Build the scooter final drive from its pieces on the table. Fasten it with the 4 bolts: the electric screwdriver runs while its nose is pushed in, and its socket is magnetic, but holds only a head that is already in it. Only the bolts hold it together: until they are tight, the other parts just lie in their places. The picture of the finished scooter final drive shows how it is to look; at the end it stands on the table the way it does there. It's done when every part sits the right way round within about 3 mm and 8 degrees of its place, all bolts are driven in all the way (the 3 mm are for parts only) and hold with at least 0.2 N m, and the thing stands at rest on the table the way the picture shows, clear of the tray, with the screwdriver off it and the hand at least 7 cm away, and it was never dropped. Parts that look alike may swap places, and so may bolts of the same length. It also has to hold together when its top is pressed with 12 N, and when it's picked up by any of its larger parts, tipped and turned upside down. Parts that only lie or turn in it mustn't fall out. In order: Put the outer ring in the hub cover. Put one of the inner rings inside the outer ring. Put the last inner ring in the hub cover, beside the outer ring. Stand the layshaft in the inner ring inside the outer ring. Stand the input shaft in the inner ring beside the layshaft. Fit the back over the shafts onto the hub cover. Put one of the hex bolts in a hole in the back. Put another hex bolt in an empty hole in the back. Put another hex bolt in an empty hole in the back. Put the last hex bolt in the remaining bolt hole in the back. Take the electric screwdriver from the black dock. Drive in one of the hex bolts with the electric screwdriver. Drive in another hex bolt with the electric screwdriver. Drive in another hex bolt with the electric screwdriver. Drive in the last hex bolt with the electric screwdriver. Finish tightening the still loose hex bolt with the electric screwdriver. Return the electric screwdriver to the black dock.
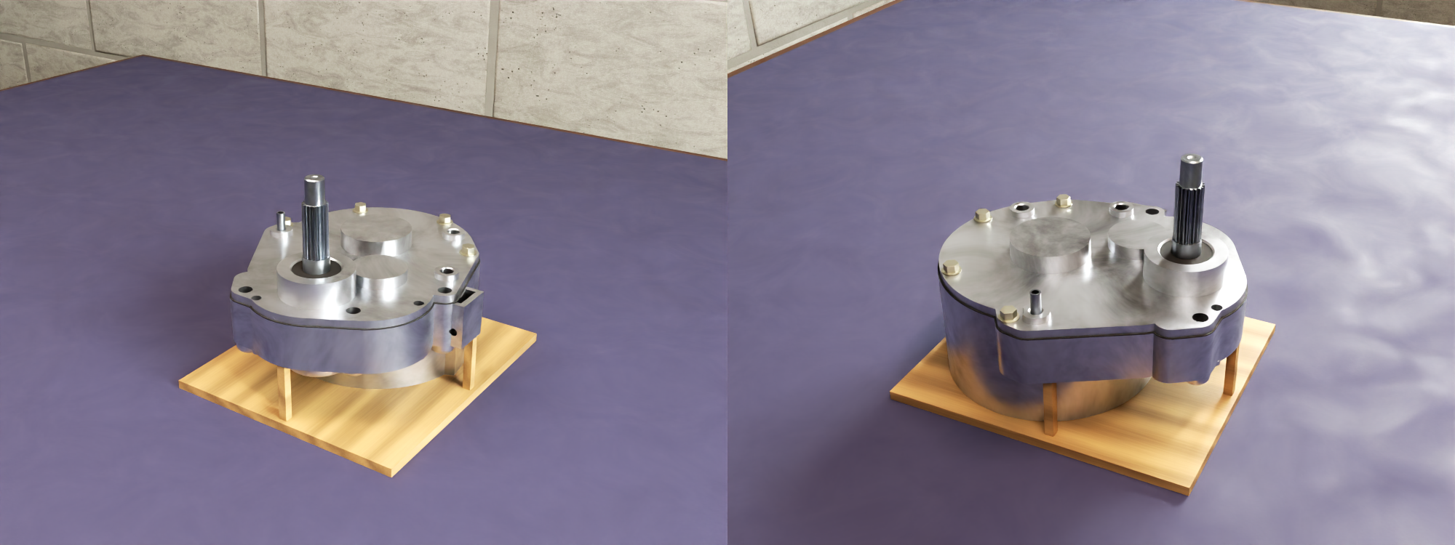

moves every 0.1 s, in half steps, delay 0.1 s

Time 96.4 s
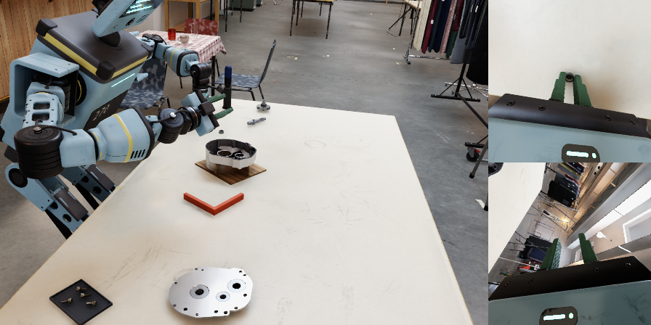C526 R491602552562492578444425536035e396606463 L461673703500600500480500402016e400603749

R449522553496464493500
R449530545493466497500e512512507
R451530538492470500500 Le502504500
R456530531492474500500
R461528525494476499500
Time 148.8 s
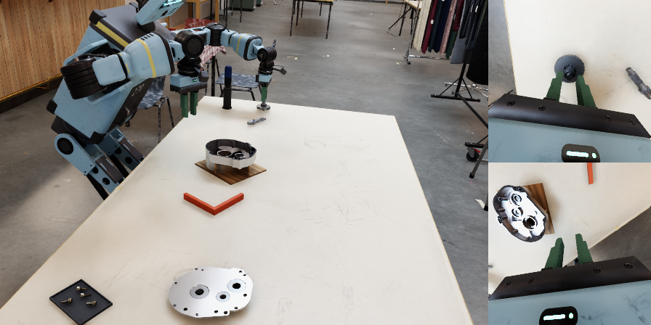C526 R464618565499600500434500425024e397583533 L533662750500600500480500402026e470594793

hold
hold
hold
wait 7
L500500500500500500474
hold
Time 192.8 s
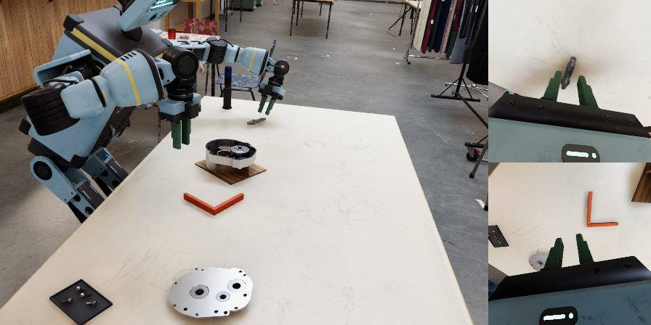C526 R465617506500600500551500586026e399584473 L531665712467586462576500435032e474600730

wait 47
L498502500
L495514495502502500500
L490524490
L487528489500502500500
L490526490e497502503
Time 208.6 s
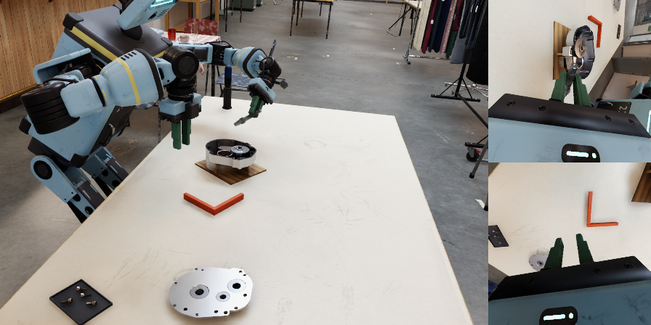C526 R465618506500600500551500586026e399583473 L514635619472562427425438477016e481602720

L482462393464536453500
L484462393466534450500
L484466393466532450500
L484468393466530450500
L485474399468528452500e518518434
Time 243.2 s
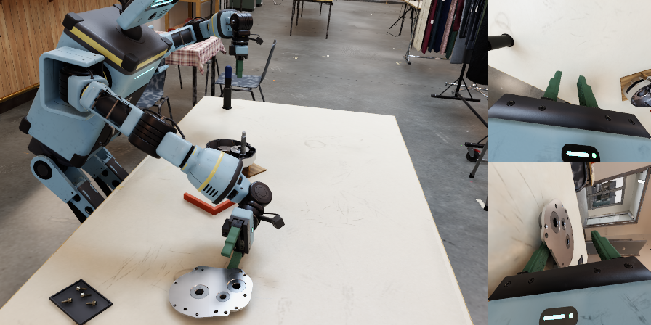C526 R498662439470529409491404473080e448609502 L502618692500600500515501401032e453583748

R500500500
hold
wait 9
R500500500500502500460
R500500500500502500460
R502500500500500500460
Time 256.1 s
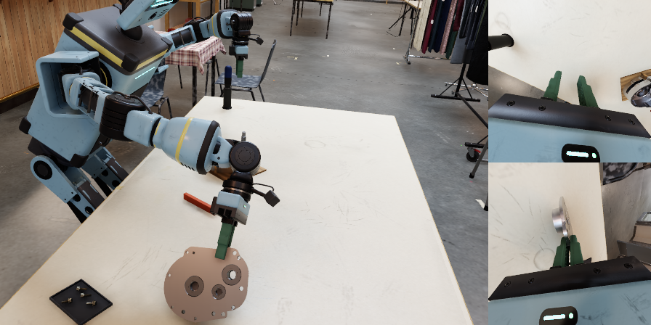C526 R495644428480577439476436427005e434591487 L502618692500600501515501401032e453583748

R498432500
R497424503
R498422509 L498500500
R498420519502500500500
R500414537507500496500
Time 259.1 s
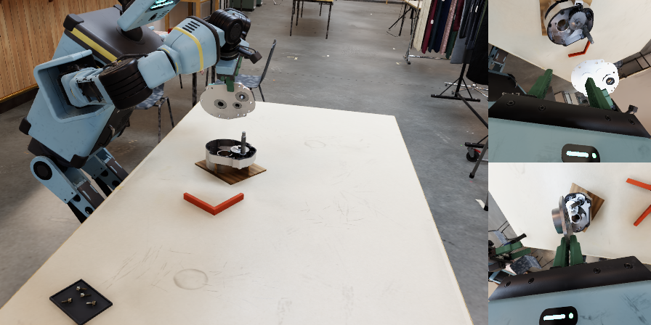C526 R496595569510586550483551415005e438575493 L491600615485568428567453442064e475577725

R499516574524500499500 L491520451
R500508551518500498500 L492522467
R500502527 L494514485
hold
L500500500
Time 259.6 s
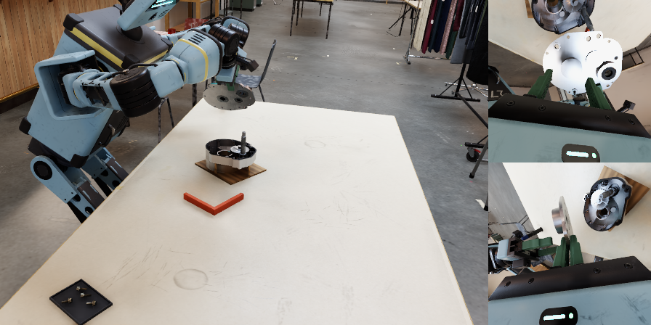C526 R496599584512578561485563423005e441578494 L489604605485565425569453445064e479577720

R500496500504500501500
hold
R500498500504500499500
R498498500504500499500
hold
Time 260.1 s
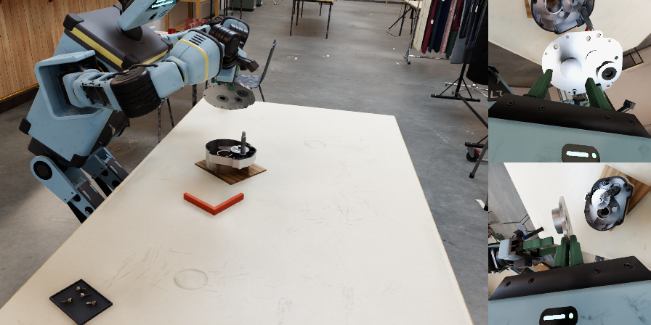C526 R496599584512577562485563424005e440579494 L489604605485565425569453445064e479577720

hold
hold
R500496500
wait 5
L499504494
L498514482499498502500
L500524471
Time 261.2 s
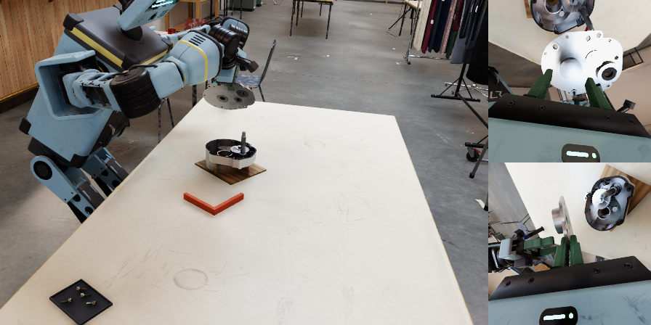C526 R496599584512577563485564424005e440579494 L489606603485564425570453446064e479577719

L499526469
L498524474498500500500
L496518482
L496510491
L497504497
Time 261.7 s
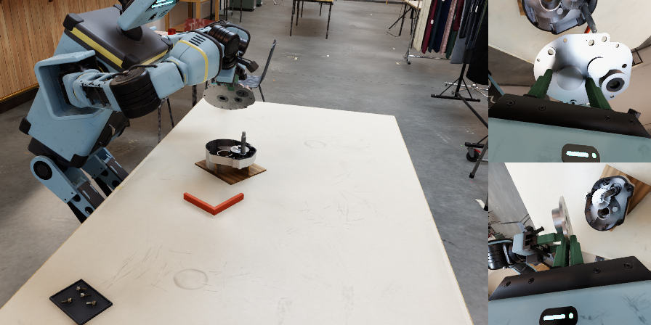C526 R496599584512577563485564424005e440579494 L488611597485563424570453446064e482579715

hold
L500500500
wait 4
L500500500500500500460
L500500500500500500460
L500500500500500500460
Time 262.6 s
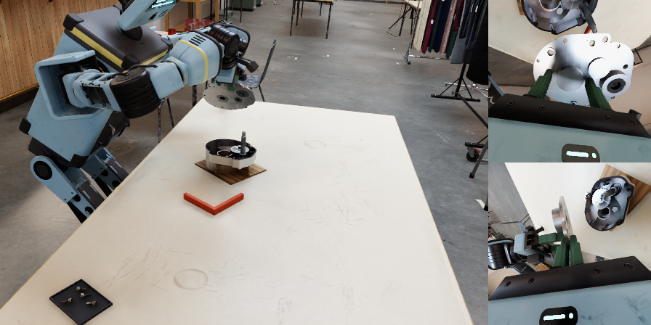C526 R496599584512577563485564424005e440579494 L488611597485563424570453446053e482579714

L498498500500500500490
L498498500500500500490
L500500500500500500490
R500498500 L500500500
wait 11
R500498500500500500525
hold
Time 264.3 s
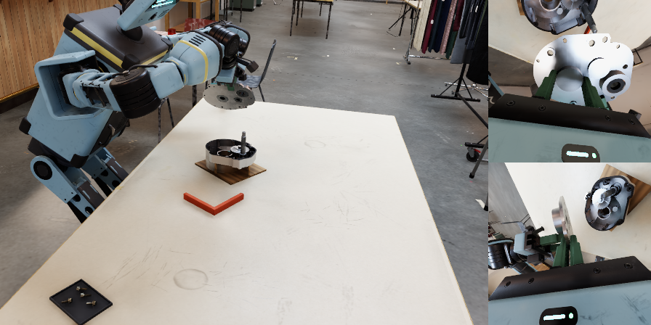C526 R496599584512577563485564424010e440579494 L488611597485564424570453446048e482579714

hold
hold
hold
hold
R499496496
R497484488
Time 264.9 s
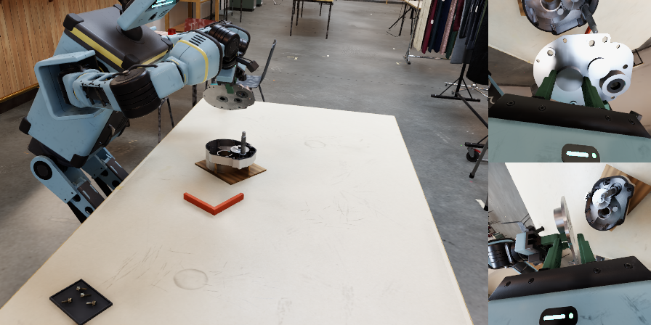C526 R496599584512577563485564425030e440579494 L488612597484564425570454446048e483579714

R495472479
R491464471
R493464471
R495472477
R496484484
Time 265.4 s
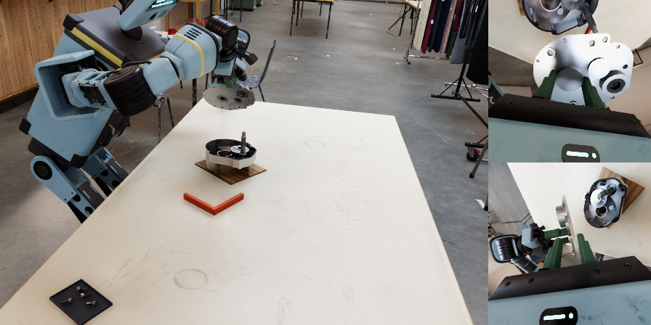C526 R495591577512577563485564425030e437577492 L488612597484564425570453446048e482579714

R499494494
R500498500
hold
hold
hold
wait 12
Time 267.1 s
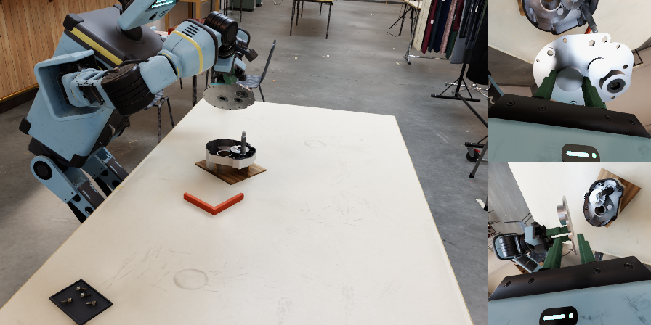C526 R494589576512577563485564425030e437576491 L488612597484564425570453446048e482579714

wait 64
R496502493 L500500498505500497500
R488510476495502503500 L503510495525500494500
R479520454487504505500 L506518490543498492500
R472530431481506508500e461496474 L507520488557498489500
R466534415478506509500 L508520490563498488500e502420391
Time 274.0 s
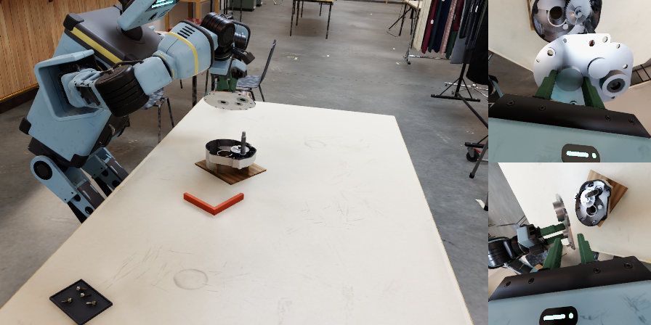C526 R491594567511582556480557420030e431576487 L490616595489584447569468435048e485568701

R460536409476508510500 L508520490565496487500
R460536407474510510500 L508524490560496486500
R458542405472510511500 L506544492555498487500
R458540405474508510500 L507550494541500491500
R459538403474510510500 L506548499521500495500
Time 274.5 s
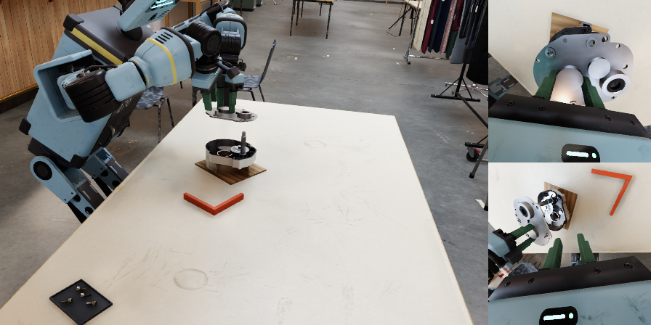C526 R480604541507594534469534411030e418578479 L491626593499600497568499427048e483557670

R459538401471510509500 L502536500
R461538402471510507500 L500516502501500498500
R460538405473510508500
R460536409475508508500e451512485
R466532422477508505500
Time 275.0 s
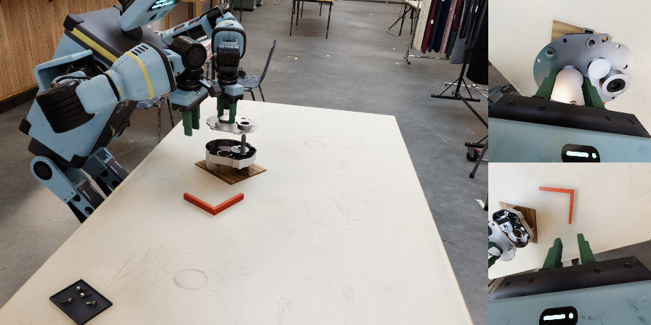C526 R469615514501600509459509409030e404583474 L492631593500600501569501427048e484559668

R476522442482506504500
R486514464490504502500
R494506485494502501500
hold
R500498500
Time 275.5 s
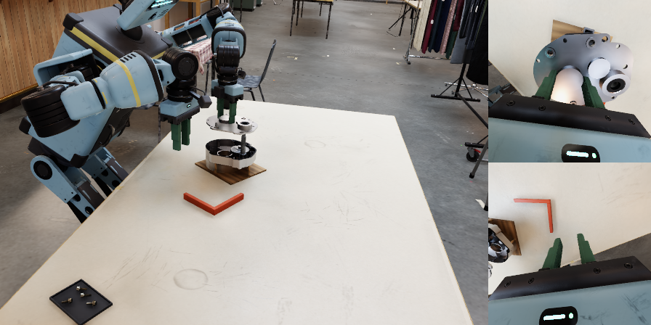C526 R465618506500600500456500410030e399584472 L492631593500600501569501427048e484558668

R500498500
hold
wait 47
L500500498
L498504499498500499500
L498506499
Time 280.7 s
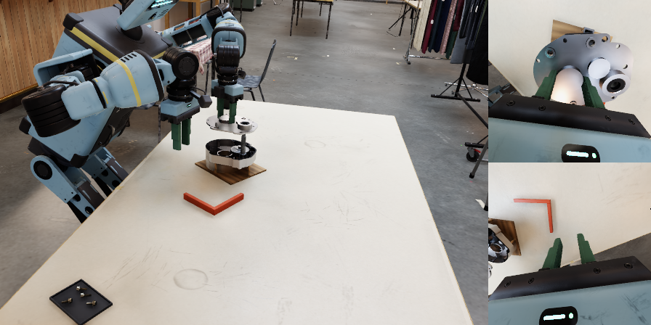C526 R465618506500600500456500410030e399584472 L492632593500600500568500427048e484559668

L498506500
L500508502
L500508500
L500506500
L500506498
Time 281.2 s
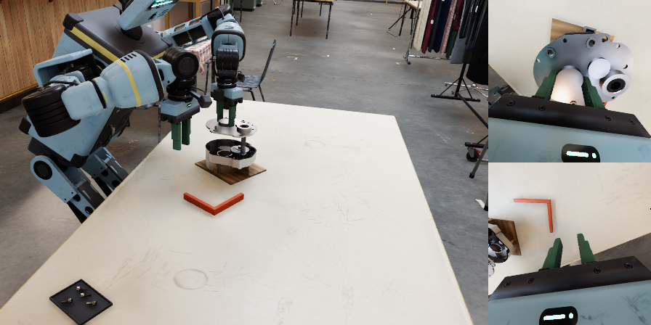C526 R465618506500600500456500410030e399584472 L491634593500600500568500427048e484560668

L500508500
L500508500
L500508500
L500506500
L500506500
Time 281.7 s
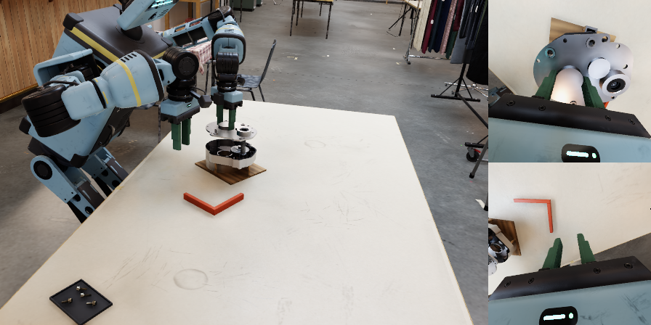C526 R465618506500600500456500410030e399584472 L492637593500600500569500427048e485561667

L500508498
L498508499
L500506500
L500506500
L500508500
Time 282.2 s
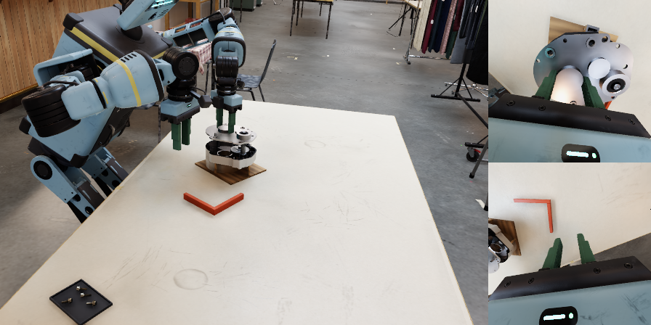C526 R465618506500600500456500410030e399584472 L492640593500600500569500427048e486563667

L500508500
L500508500
L500508500
L500508500
L500508500
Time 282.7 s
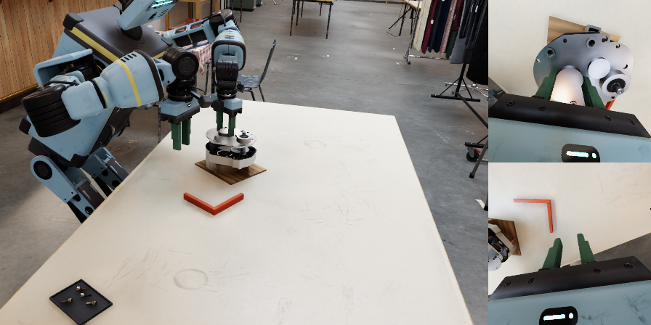C526 R465618506500600500456500410030e399584472 L492644593500600500568500427048e486564666

L500508500
L500508500
L500508500
L500508500
L500506500
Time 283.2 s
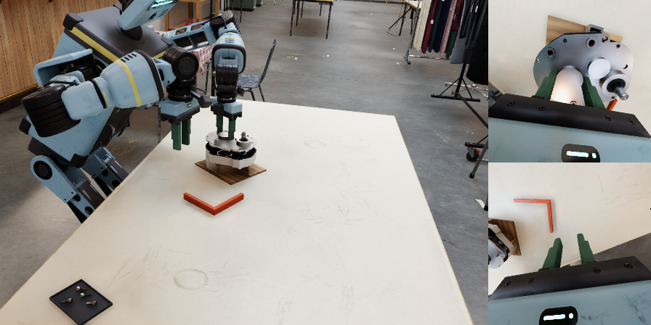C526 R465618506500600500456500410030e399584472 L492647593500600500568500427048e487566666

L500506500
L500506500
L500508500
L500508500
L500504500
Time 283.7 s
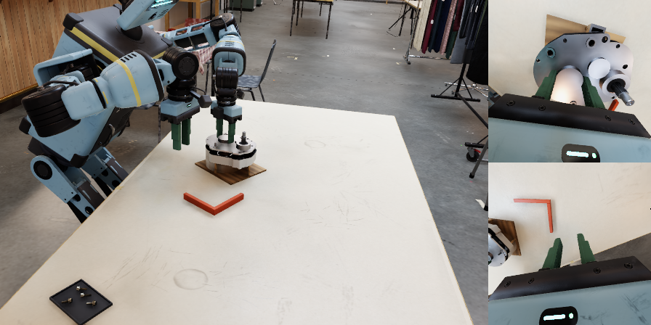C526 R465618506500600500456500410030e399584472 L492650593500600500568500427048e487568665

hold
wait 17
L500498500
L500502500
L500506500
L500506500
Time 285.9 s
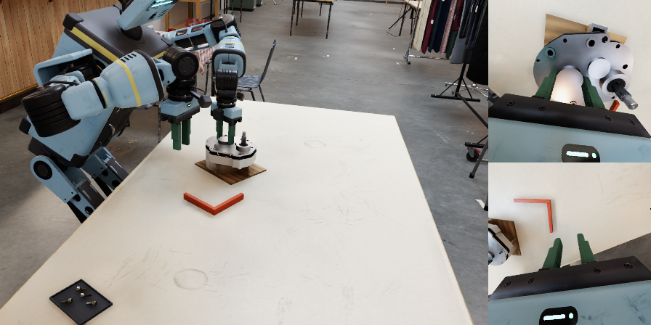C526 R465618506500600500456500410030e399584472 L492651593500600500568500427048e487568665

L502504501
L500502502
L500502502
L500502500
L500502500
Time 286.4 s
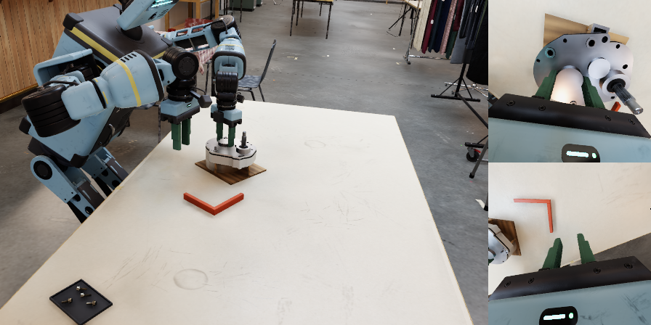C526 R465618506500600500456500410030e399584472 L492653593500600500568500427048e488569665

hold
hold
hold
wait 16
L502498500
hold
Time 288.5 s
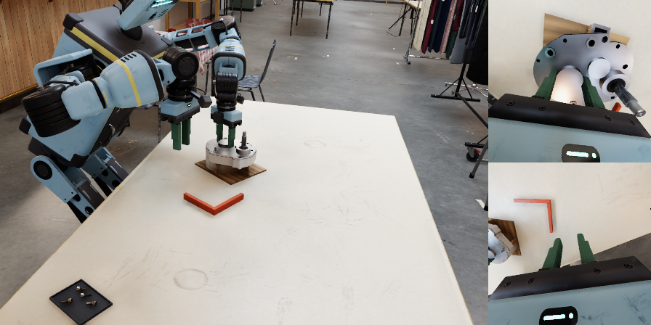C526 R465618506500600500456500410030e399584472 L492653593500600500568500427048e488569665

hold
L500498500
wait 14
L500498500500498500516
hold
hold
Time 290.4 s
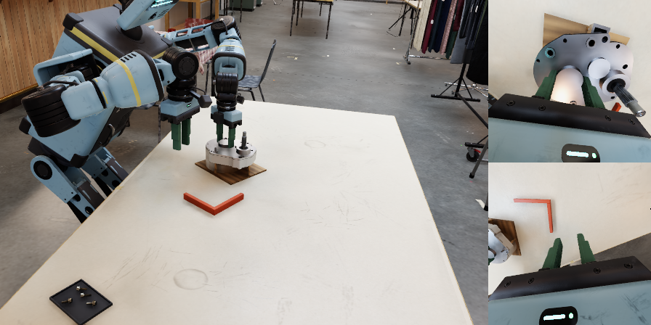C526 R465618506500600500456500410030e399584472 L492653593500600500569500427058e488569665

hold
hold
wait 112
R496504493500500500485 L500490500
R490512476500498502500 L500470502
R481520453501494506500 L500452510500502500500
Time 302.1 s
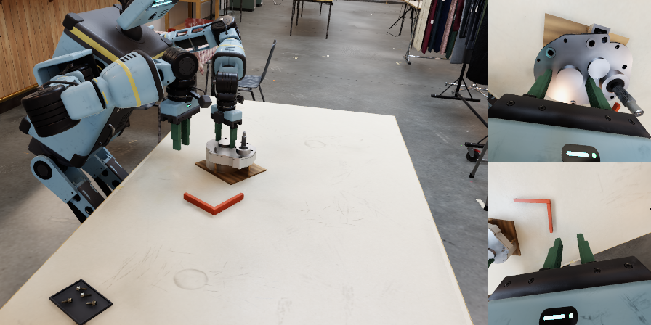C526 R464619503499600500457499410015e397585472 L492650593500600500569500428064e487568665

R474528432502492510500 L503440522500504500500
R469536421502492510500 L506442544500506500500e489464552
R468540415502492510500 L507454576500512500500
R466540413501490512500 L506468599500514500500
R466538413501490512500 L509474603500516500500
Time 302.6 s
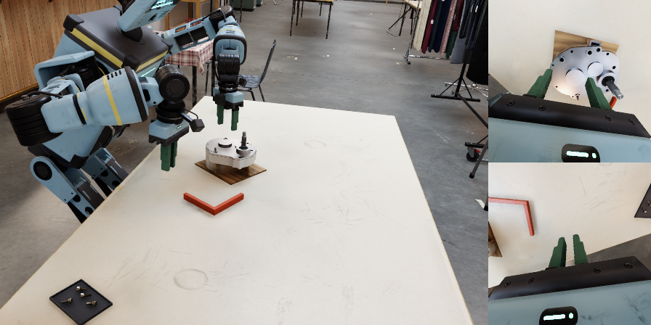C526 R457628484491600502463498407015e388591471 L493638606500600499564499423064e485560683

R465542412503490512500 L512478604500516500500
R466542407503490512500 L512476604502516501500e474496600
R466542405503490512500e488502501 L512474606502516501500
R464540408502490510500 L512476606502516500500e470524603
R465538410502490510500 L512476606500516500500
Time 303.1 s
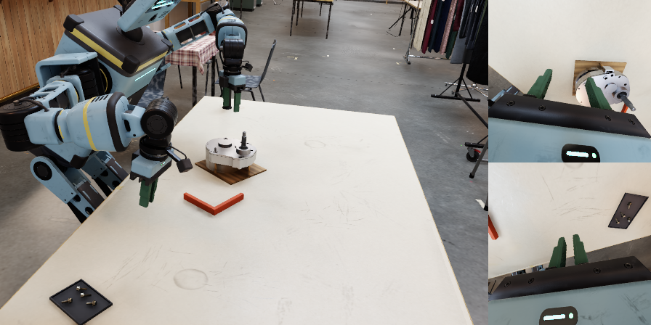C526 R447640457479598504473498404015e383593471 L496630637501600499550499413064e478561711

R464540408503490512500 L512478606500516502500e460542595
R466538407502490510500e520498499 L512472604502516500500e457540588
R466542407503492512500 L512474606502516500500
R469540409502492510500 L514474606502516500500
R467544411502490510500 L516478603502516501500
